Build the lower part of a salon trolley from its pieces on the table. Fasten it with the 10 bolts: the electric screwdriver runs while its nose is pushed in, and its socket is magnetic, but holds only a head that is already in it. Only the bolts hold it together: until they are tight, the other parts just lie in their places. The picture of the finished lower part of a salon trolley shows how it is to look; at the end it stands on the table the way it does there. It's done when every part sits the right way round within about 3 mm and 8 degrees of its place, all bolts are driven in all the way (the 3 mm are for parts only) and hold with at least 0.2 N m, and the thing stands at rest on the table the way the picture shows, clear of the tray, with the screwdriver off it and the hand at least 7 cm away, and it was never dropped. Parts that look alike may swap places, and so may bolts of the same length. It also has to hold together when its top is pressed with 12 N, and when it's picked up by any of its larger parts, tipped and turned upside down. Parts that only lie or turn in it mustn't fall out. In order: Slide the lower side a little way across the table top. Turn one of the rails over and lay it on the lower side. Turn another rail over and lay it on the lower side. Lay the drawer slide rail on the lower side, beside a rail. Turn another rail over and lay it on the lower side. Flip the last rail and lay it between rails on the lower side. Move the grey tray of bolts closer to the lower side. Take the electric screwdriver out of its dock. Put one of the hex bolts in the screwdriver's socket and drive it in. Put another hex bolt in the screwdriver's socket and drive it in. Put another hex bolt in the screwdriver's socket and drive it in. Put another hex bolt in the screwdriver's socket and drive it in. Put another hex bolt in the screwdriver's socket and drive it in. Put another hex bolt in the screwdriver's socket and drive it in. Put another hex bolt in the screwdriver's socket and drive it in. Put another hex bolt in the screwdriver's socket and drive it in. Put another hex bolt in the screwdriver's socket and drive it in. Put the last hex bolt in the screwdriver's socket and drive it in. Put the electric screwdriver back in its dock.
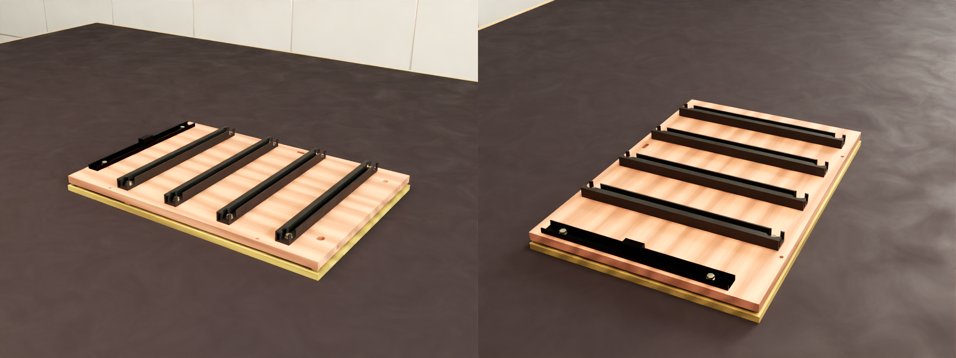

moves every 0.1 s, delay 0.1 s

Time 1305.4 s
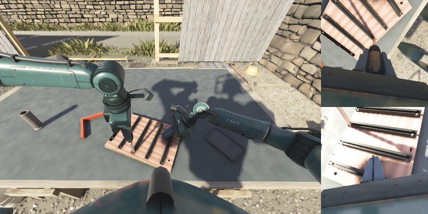C543 R499621331429570491487500599001e596575290 L468589313500600501519501402030e395522298 E500543

L500497500
L500491500
L502482501
L506472503e506485499
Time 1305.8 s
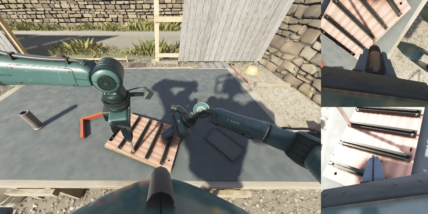C543 R499621331429570490487500599001e596575290 L468586312501600500519500402030e394522297 E500543

R501503500 L513469507
R501499500 L519469510
R500491499500501501500 L525470512
R499482498500502505500 L528471512
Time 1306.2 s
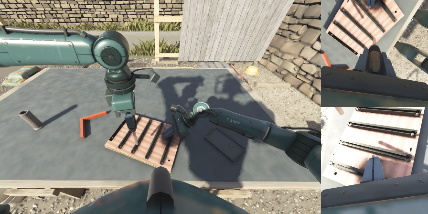C543 R499621330430570490487500599001e596575290 L474574315501600500519500402030e399516298 E500543

R497476496500505512500 L529472511e530484509
R495475493500507519500 L529473511500500500500
R495475492500509525500 L528473512
R495475491500511528500 L528474512
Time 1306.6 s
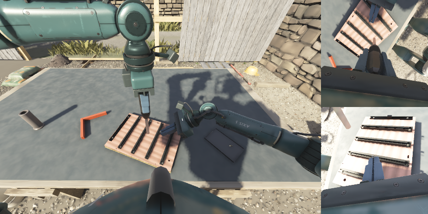C543 R497611328417555497495498600001e601576285 L486562320500600500519499402030e411510302 E500543

R496476491500511528500 L525480511
R496478492500510526500 L519490508
R498483495500508521500 L512499505e513497502
R498489497500506514500 L506507503
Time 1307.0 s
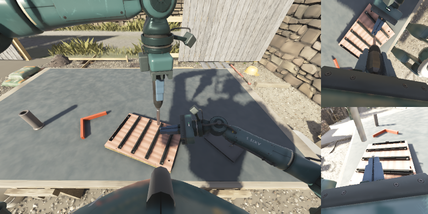C543 R496601325403520510510500599001e605585271 L495556324500600500519500402030e422507304 E500543

R499494498500503508500 L502510501
L500509500
hold
R500499500 L500501500
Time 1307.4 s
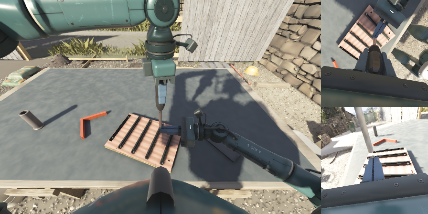C543 R496599325402511514514501599001e604591265 L496559324501600500519500402030e423508305 E500543

hold
hold
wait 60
L500501500
L500503501
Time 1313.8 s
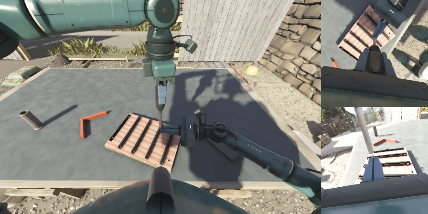C543 R496599325402511514514501599001e604591265 L496560324501600500519500402030e423508305 E500543

L500504501
L500503500500501500500
L501502499500506500500
L500502500500512500500
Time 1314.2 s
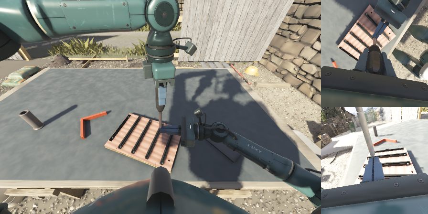C543 R496599325402511514514501599001e604591265 L496561325500600500518500402030e423509306 E500543

L500501500500516500500
L500500500500516500500
L500500500500504500500e500498499
L500500500500490500500
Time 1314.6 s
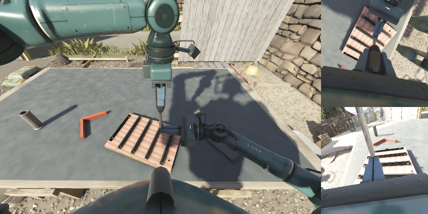C543 R496599325402511514514501599001e604591265 L496562325500600500497500400030e423510306 E500543

L500500500500482500500
L500500500500480500500
L500500500500480500500
L500500500500481500500
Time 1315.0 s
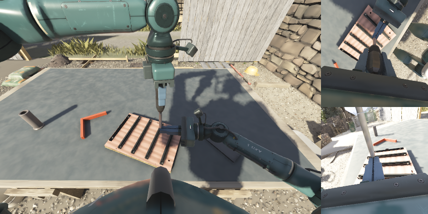C543 R496599325402511514514501599001e604590265 L496561325501600500519500402030e423509305 E500543

L500500500500481500500
L500500500500481500500e501494497
L500500500500481500500
L500500500500481500500
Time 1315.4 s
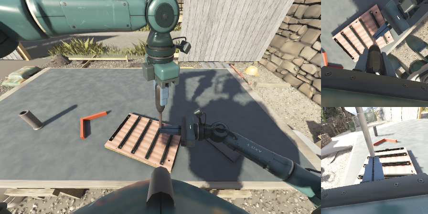C543 R496599325402511514514501599001e604590265 L496561325500600500548500412030e424506304 E500543

L500500500500481500500
L499501500500481500500
R500500500500501501500 L499501500500481500500
L499500500500481500500e501493497
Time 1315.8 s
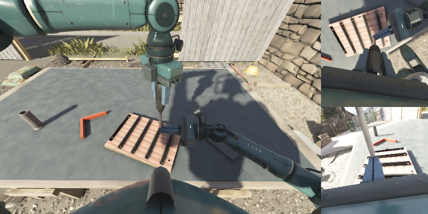C543 R496599325402511514514501599001e604591265 L496561325501600500570500429030e423505304 E500543

L500500500500481501500
L500499500500481501500
R500500500 L500499500500481501500
L499499500500482500500
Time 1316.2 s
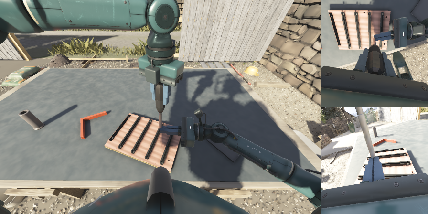C543 R496599325402510515515501599001e604591265 L496562325500600500585500448030e424503303 E500543

L500499500500494500500
L500500500500507500500
L500500500500510500500
L500500500
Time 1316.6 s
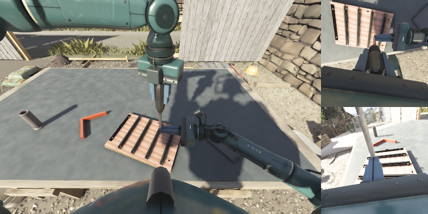C543 R496599325402510515515501599001e604591265 L496562325500600500590500456030e424503303 E500543

hold
hold
hold
hold
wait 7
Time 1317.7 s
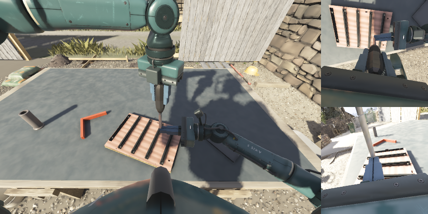C543 R496599325402510515515501599001e604591265 L496562325500600500588500453030e424503303 E500543

hold
hold
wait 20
R500500500500500500514
R500500500500500500509
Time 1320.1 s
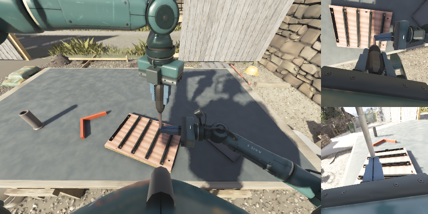C543 R496599325402510515515501599001e604591265 L496562325500600500588500453030e424503303 E500543

hold
hold
hold
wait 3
R501500499
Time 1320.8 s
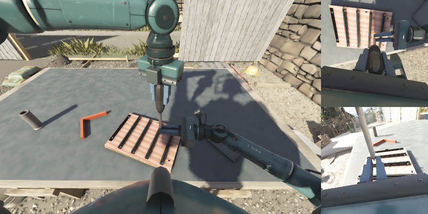C543 R496599325402510515515501599009e604591265 L496562325500600500588500453030e424503303 E500543

R505500499
R510499499499500499507 L500498500
R517500499494501498500 L500497499
R521501498489502496500 L499497498
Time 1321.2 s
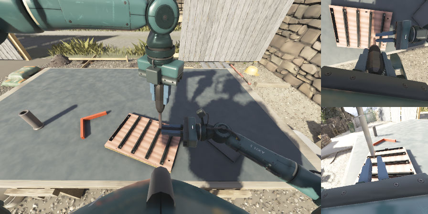C543 R498599324402511515515502599016e605590264 L496562325500600500588500453030e424503303 E500543

R523503498482504494500 L496501494e495496497
R523504498476505493500 L492507489
R523506499472507492500 L486515481
R522507499471508491500 L481522474
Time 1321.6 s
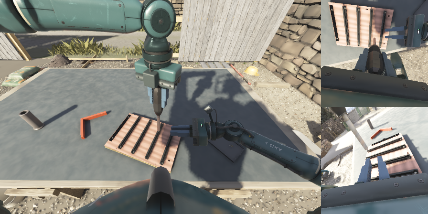C543 R509601323405526516524533591016e615578263 L493565320500600501588500453030e420503302 E500543

R522506500470510491500 L479527471
R523506499471511491500 L479528471
R524506500472512490500 L483527477e486506497
R523506500472513490500 L489525483
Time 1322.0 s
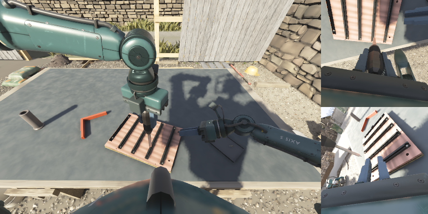C543 R519603323412545515543562566016e621566264 L485577309501600501588500453030e411506300 E500543

R523506500472515491500 L494521491
R523506499473517491500 L497515497
R524506499474518490500 L499509500
R524506499475519490500 L500505500
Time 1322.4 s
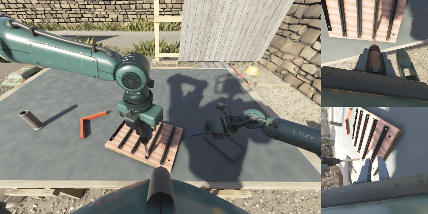C543 R527605323421560514561573532016e623560264 L483583307500600500588500453030e410508301 E500543

R524506500477520490500
R524505500477521490500
R524505499478522489500
R524505500479523489500
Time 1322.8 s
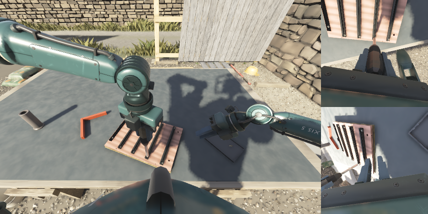C543 R537608323435575511574566488016e624555263 L483584307500600500588500453030e411509302 E500543

R524505499481524489500
R524505499482524489500e501491502
R524505499483525489500
R524504500484526489500
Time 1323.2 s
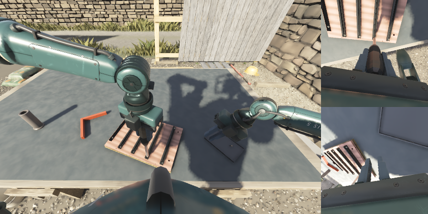C543 R548610323453588509570543443016e625550264 L483584307500600500588500453030e411509301 E500543

R525504500486527489500
R525504500487528488500
R525504499488528488500
R524504499490528488500
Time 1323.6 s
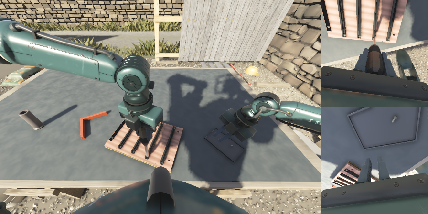C543 R559612322472596506546519413016e625549264 L483584307500600500588500453030e411509301 E500543

R525504499492529488500
R525503499493529488500
R523505499494527488500
R521507499495525489500
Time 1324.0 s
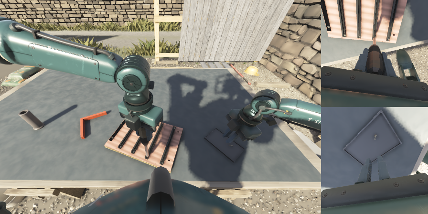C543 R568613322488599503513505401016e625549265 L483584307500600500588500453030e411509301 E500543

R516510499496519491500
R512512499497513494500
R506512500499507497500
R502510500
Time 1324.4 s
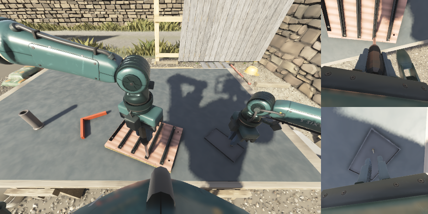C543 R574617322500600499489499401016e624550266 L483584307500600500588500453030e411509301 E500543

R500506500
hold
hold
hold
hold
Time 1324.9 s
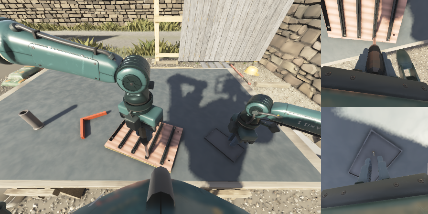C543 R574619322500600500488500401016e623551267 L483584307500600500588500453030e411509301 E500543

hold
hold
hold
hold
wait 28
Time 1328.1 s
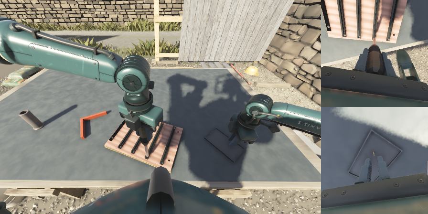C543 R574619322500600500488500401016e623551267 L483584307500600500588500453030e411509301 E500543

hold
hold
hold
hold
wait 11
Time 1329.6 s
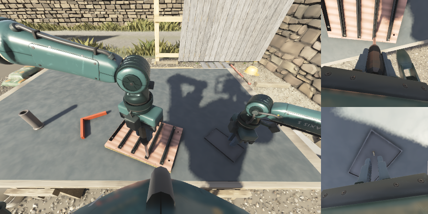C543 R574619322500600500488500401016e623551267 L483584307500600500588500453030e411509301 E500543

hold
hold
hold
hold
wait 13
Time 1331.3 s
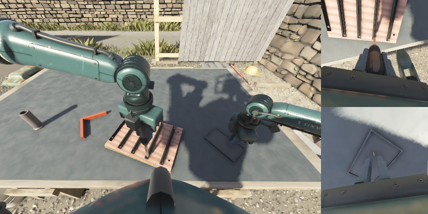C543 R574619322500600500488500401016e623551267 L483584307500600500588500453030e411509301 E500543

hold
hold
hold
hold
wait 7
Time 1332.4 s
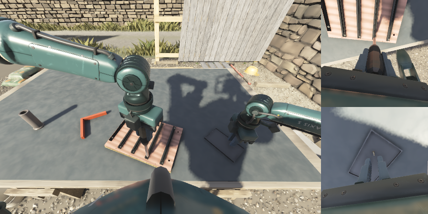C543 R574619322500600500488500401016e623551267 L483584307500600500588500453030e411509301 E500543

hold
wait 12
R500503500500501500493 L500500500
R499508500 L499501500
R499512500e498500504 L499502500
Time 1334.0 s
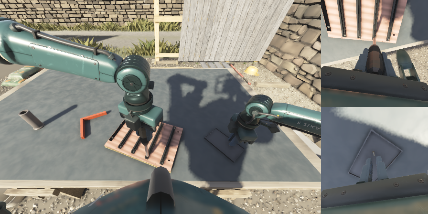C543 R574620322500600500487500401008e623551267 L483584307500600500588500453030e411509301 E500543

R500512500 L500503500
R501510500 L500503500
R500509499 L500503500
R500506500 L500502500
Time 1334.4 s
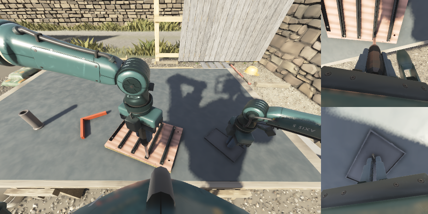C543 R574625322500600500487500401008e623551268 L483586307500600500588500453030e411510302 E500543

R500504500
hold
R500501500
R500501500500500500491
hold
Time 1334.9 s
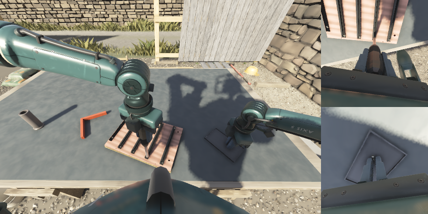C543 R574626322500600500487500401008e623552268 L483586307500600500588500453030e411510302 E500543

hold
hold
hold
hold
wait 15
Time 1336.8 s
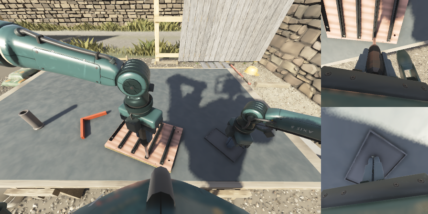C543 R574626322500600500487500401001e623552268 L483586307500600500588500453030e411510302 E500543

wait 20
R500500500
R500497500 L500501500
R499492500 L500503500
R497485500500498501500 L500505499
R494483500500493501500 L500505499
R490485500500486503500 L500506500
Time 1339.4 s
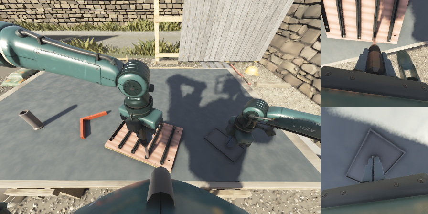C543 R573622322499600500489500401001e623551268 L483587307500600501588500453030e411510302 E500543

R484489500500480505500 L500506500
R478493500500474506500 L500504500
R475497499501470507500
R475499499502469507500
